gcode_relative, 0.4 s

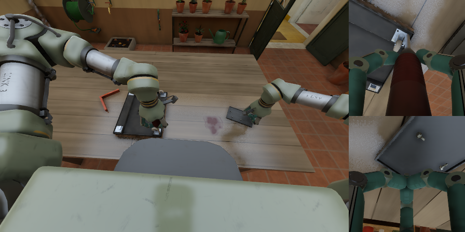R 472 -420 786, 6 -16 -99, 99 -14 8, 0, tips 0 -9 131, 7 4 131, -7 4 130. L 332 100 915, 1 -1 -100, -52 -85 1, 25, tips 0 22 145, 15 -12 145, -18 -8 145. Base. Camera 95 3 1362, 53 4 -85, 7 -100 0

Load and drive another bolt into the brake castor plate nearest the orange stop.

T1 G91 G1 X-0.1 Y0.0 Z0.1 A0.0 B0.0 C0.0 S0.0
T2 G91 G1 X-1.2 Y-0.7 Z25.4 A0.0 B0.0 C0.0 S9.9
